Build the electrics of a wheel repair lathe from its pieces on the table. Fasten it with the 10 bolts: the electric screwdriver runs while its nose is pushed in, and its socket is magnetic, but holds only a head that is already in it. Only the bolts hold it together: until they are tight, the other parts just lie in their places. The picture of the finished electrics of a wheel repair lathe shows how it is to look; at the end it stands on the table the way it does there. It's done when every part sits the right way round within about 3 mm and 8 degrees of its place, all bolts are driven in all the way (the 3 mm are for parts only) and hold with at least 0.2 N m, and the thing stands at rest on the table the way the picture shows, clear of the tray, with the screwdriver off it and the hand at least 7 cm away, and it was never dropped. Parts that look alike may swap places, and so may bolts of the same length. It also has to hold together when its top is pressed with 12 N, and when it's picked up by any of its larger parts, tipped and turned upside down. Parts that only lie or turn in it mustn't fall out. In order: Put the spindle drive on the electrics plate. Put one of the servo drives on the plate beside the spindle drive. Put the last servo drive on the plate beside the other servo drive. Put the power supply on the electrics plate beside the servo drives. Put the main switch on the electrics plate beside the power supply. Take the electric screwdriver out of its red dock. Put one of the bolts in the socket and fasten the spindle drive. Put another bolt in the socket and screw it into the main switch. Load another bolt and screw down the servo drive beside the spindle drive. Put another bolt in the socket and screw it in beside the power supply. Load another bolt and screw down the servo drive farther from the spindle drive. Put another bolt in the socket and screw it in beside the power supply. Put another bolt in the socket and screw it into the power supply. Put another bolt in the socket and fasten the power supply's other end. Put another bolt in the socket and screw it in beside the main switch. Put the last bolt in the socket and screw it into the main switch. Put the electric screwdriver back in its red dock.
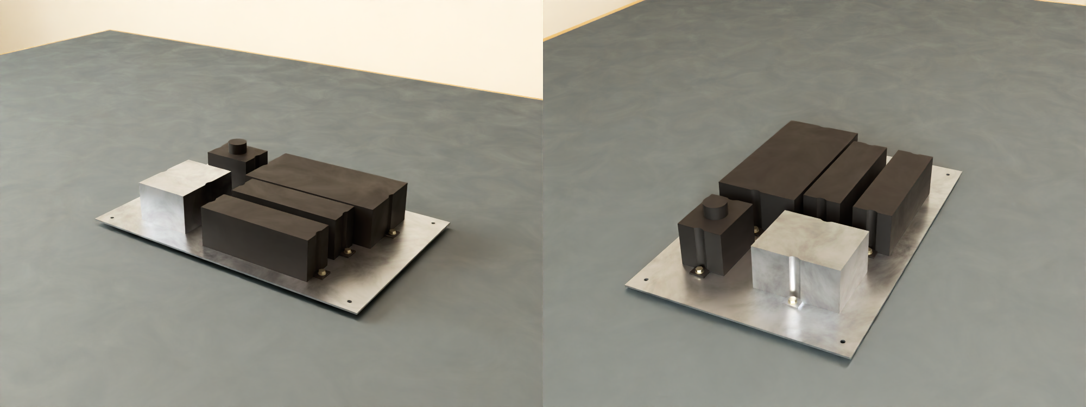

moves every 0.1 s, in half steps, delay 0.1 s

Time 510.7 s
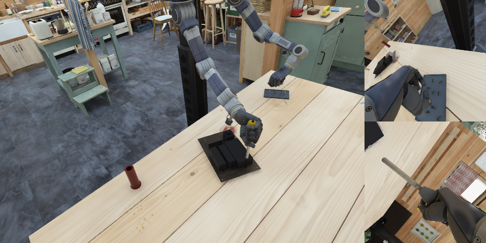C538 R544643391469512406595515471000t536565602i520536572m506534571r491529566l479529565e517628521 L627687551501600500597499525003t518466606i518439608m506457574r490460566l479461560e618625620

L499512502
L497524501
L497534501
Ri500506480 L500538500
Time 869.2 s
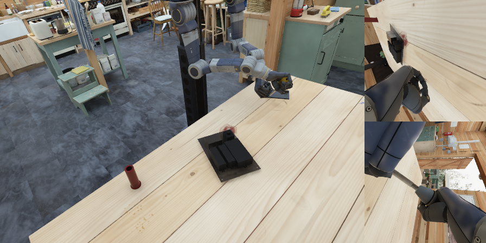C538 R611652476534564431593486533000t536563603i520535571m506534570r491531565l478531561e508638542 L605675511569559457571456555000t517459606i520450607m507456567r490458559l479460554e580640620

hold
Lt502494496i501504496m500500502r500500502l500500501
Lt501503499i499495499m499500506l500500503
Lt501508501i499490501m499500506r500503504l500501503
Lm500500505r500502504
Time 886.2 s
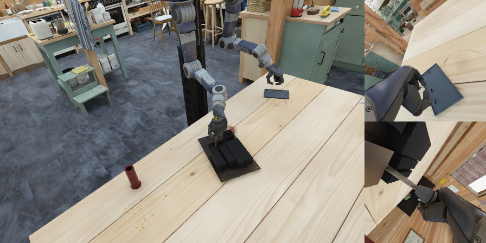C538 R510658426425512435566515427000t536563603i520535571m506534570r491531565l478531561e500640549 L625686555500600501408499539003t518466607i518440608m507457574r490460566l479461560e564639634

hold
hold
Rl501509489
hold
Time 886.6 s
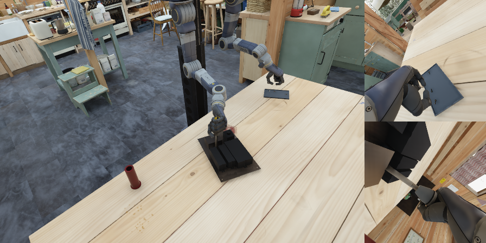C538 R510657426425511435566515426000t536563603i520535571m506534570r491531565l478531561e499640549 L625686555500600501408499539003t518466607i518440608m507457574r490460566l479461560e564639634

hold
hold
hold
hold
Ri501509487
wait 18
R501498503
R499500504497502498500
R499504509
R499506509497500498500
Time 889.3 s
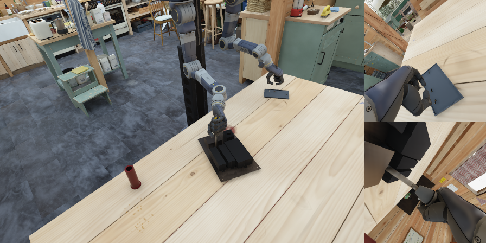C538 R510658427425511435566514426000t536563603i519535571m505534570r491531565l478531561e499640549 L625686555500600501408499539003t518466607i518440608m507457574r490460566l479461560e564639634

R497508508495500497500
R497510508
R497512508497500498500i502509487r499510487
R497514508495500497500
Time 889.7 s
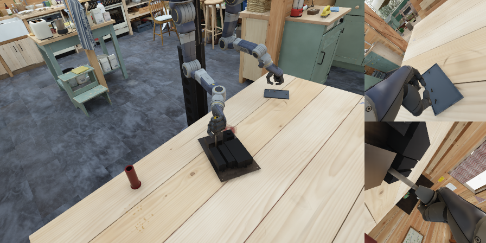C538 R509658428425510435566511426000t536563603i520535571m505534570r491531565l478531561e498640550 L625686555500600501408499539003t518466607i518440608m507457574r490460566l479461560e564639634

R499514509
R500514507
R499514504497500501500
hold
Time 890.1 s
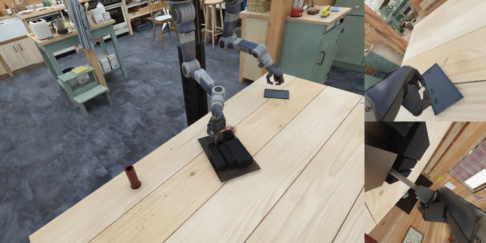C538 R509658428425510434567509426000t536563603i520535571m505534570r491531565l478531561e498640551 L625686555500600501408499539003t518466607i518440608m507457574r490460566l479461560e564639634

hold
hold
hold
hold
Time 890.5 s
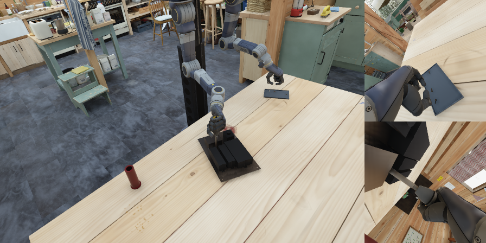C538 R509658428426510434567509426000t536563603i520535571m505534570r491531565l478531561e498640551 L625686555500600501408499539003t518466607i518440608m507457574r490460566l479461560e564639634

hold
hold
hold
hold
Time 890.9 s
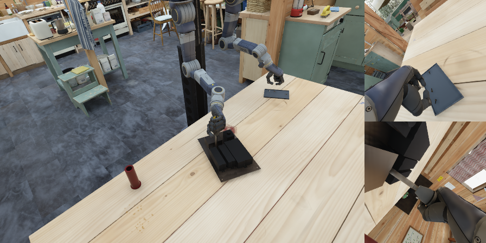C538 R509659428426510434567509426000t536563603i520535571m505534570r491531565l478531561e498640551 L625686555500600501408499539003t518466607i518440608m507457574r490460566l479461560e564639634

Ri501509487
hold
hold
R499510504498502499500
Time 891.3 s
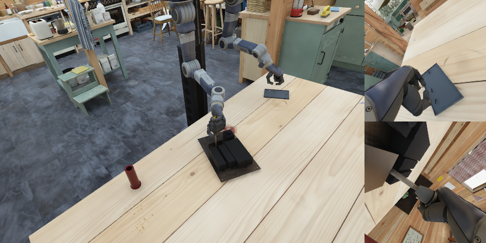C538 R509659428426510434567509426000t536563603i519535571m505534570r491531565l478531561e498640551 L625686555500600501408499539003t518466607i518440608m507457574r490460566l479461560e564639634

hold
hold
hold
hold
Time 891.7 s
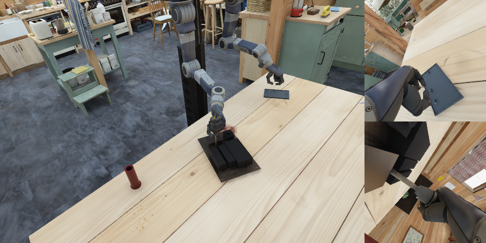C538 R509659428425510434567509426000t536563603i519535571m505534570r491531565l478531561e498640551 L625686555500600501408499539003t518466607i518440608m507457574r490460566l479461560e564639634

hold
hold
hold
hold
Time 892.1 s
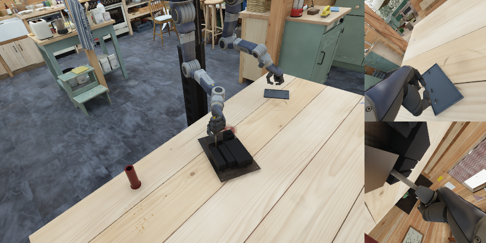C538 R509659428425510434567509426000t536563603i519535571m505534570r491531565l478531561e498640551 L625686555500600501408499539003t518466607i518440608m507457574r490460566l479461560e564639634

hold
hold
hold
hold
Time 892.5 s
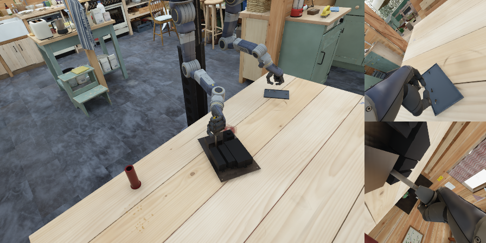C538 R509659428425510434567509426000t536563603i519535571m505534570r491531565l478531561e498640551 L625686555500600501408499539003t518466607i518440608m507457574r490460566l479461560e564639634

hold
Ri502509487
hold
hold
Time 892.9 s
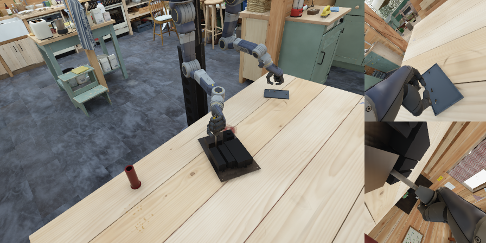C538 R509659428425510434567509426000t536563603i520535571m505534570r491531565l478531561e498640551 L625686555500600501408499539003t518466607i518440608m507457574r490460566l479461560e564639634

hold
hold
Rr500510486
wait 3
R501500503
R501492503
R501482503i501509487
R502470501
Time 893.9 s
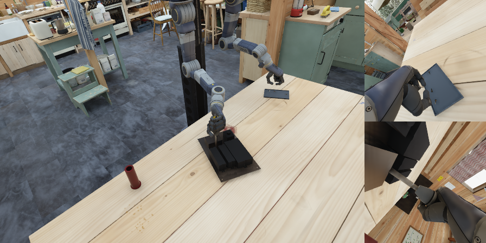C538 R509658428425510434567510426000t536563603i520535571m506534570r491531565l478531561e498640551 L625686555500600501408499539003t518466607i518440608m507457574r490460566l479461560e564639634

R503450499
R500446500
R500450500
R500458500m500510489r499509486
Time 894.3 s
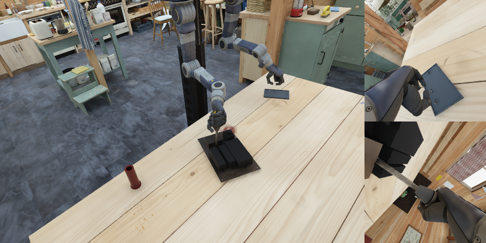C538 R510650428425509434566509426000t536563603i520535571m506534570r491531565l478531561e498640551 L625686555500600501408499539003t518466607i518440608m507457574r490460566l479461560e563639634

R498468499
R498474499500500500500
R499482502
R499488502
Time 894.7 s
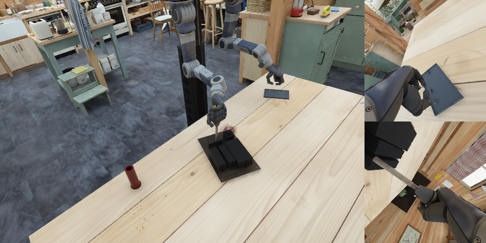C538 R510642427425509434566509426000t536563603i520535571m506534570r491531565l478531561e499640550 L625686555500600501408499539003t518466607i518440608m507457574r490460566l479461560e563639634

R499492502
R499492502r499510486
hold
hold
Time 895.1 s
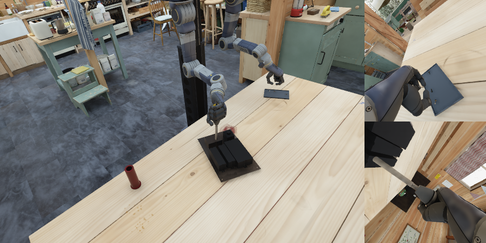C538 R509641427425509434566509426000t536563603i520535571m506534570r491531565l478531561e499640550 L625686555500600501408499539003t518466607i518440608m507457574r490460566l479461560e563639634

hold
hold
hold
hold
hold
hold
hold
hold
hold
hold
Rr498510487
Rm499510490
hold
Rr499510487
hold
Rm500510490
hold
hold
hold
hold
hold
hold
hold
Rr500510487
hold
hold
hold
Rr499510487
hold
hold
hold
Rm500510490
Ri501509486
hold
hold
hold
hold
hold
hold
hold
hold
hold
hold
hold
hold
hold
hold
Ri502509487
Rl502509490
hold
Rr498510487
hold
hold
hold
Rr499510487
hold
hold
Ri501509487
hold
hold
hold
Rl501509490
hold
hold
Rr500510487
hold
hold
hold
hold
Rr499510487
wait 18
Rm499510490r498510487
hold
hold
Rr499510487l501509489
hold
Ri501509486
hold
hold
Rm500510490
hold
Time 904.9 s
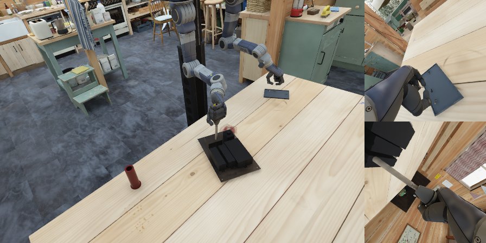C538 R509641427425509434566509426000t536563603i519535571m505534570r491531565l478531561e499640550 L625686555500600501408499539003t518466607i518440608m507457574r490460566l479461560e563639634

hold
hold
Rr500510487
hold
hold
hold
hold
hold
Rr499510487
hold
Rm500510489
hold
Ri501509487
Rl502509489
hold
Rm500510490
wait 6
Rl501509490
hold
Ri502509487
hold
L499506502498502499500t500499499i500501499
L500520500498508499500t500495498i501504498m500500499r500500498l500499499
L499536502498512499500t501490495i502509496m500500497r500500497l500500497
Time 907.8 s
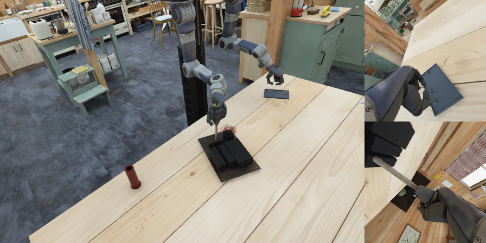C538 R509641427425509434566509426000t536563603i520535571m506534570r491531565l478531561e499640550 L625687555500600501409500540003t518466606i518440607m507457574r490460566l479461560e563639635

L499544502498514499500t502484491i503515492
L499544502498512499500t502486492i503513493m500500497r500500497l501500497
L501534503497508501500t502484490i503513492m500500497r500500497l501499497
Ri501509487 L499522504t502483489i503514491m500500497r500500497
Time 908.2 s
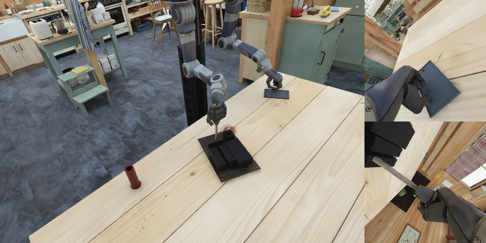C538 R509641427425509434566509426000t536563603i520535571m506534570r491531565l478531561e499640550 L625696555500600500413500549000t518458603i519447604m507457570r490460563l479461556e562639635

L501512506500502500500t503482488i504516490m500500497r500500497l500500498
L503504507501506498500t503482487i504517489m500500497r500500497l500500498
L503500509500512500500t503481487i504518489m500500497l500500498
L503500509500522500500t503480486i504518488m500500497r499499498l500499498
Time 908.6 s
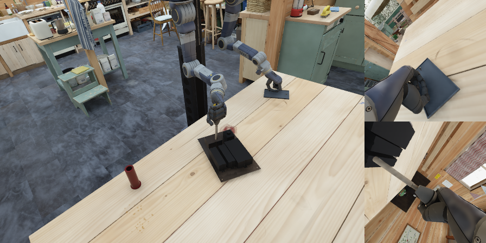C538 R509641427425509434566509426000t536563603i520535571m506534570r491531565l478531561e499640550 L626699556500600500415500552000t518458605i519448606m507457566r491460559l479460553e561639636

L503500507500530500500i504518487r499499498
L503500507500534500500t503479484i504519486m500499498l500499499
L505500508498536499500r500499499l500499499
L505498508498536499500m500499499
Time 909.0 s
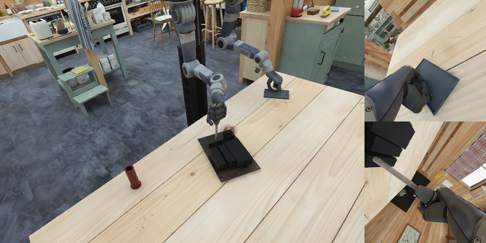C538 R509641427425509434566509426000t536563603i520535571m506534570r491531565l478531561e499640550 L627699557500600500429500570000t518457606i519448607m507456563r490459557l479459551e560638636

L505498508500536500500r500498499
Rr498510487 L506498506500538500500i504519485
L508500505500538500500
L506500506500536500500
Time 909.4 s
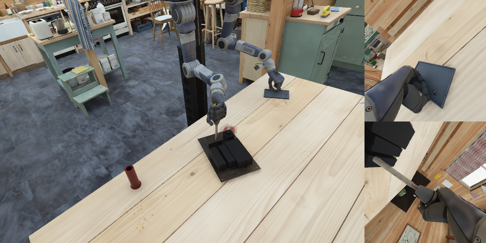C538 R509641427425509434566509426000t536563603i520535571m506534570r491531565l478531561e499640550 L628699558500600500451500587000t518457606i519448607m507455563r490457556l478458551e562639634

Rr499510487 L507498504500536500500
L507498504500536500500
L507498504500534500500
L505500503499532502500
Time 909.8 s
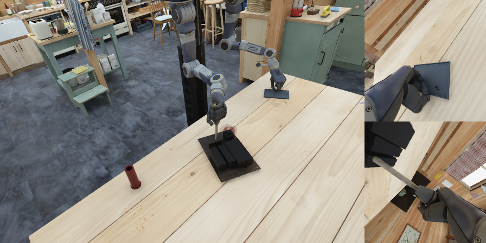C538 R509641427425509434566509426000t536563603i520535571m506534570r491531565l478531561e499640550 L629699559500600500476500597000t518457606i519448607m507455563r490457556l478458551e565640630

L506498502499532502500
L505496503500528500500
L502492504500522500500
Rm499510490 L501482503500516500500t503480486i504518487
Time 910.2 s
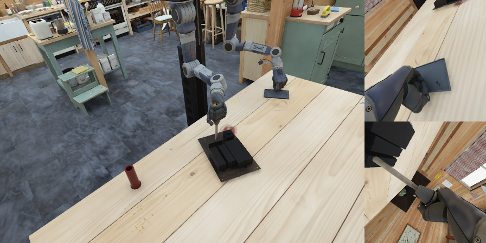C538 R510641427425509434566509426000t536563603i520535571m506534570r491531565l478531561e499640550 L631698559500600499498501600000t518457606i519448607m507455563r490457556l478458551e570640626

L502468501t501489492i502511493m500501504r500500503l500501501
L499460502t500502498i500499499m500502508r500503505l501502505
Rr500510487 L499458502t500507501i499494501m500500507r500502508l501502508
L499464502t500507501i499492501m500500505
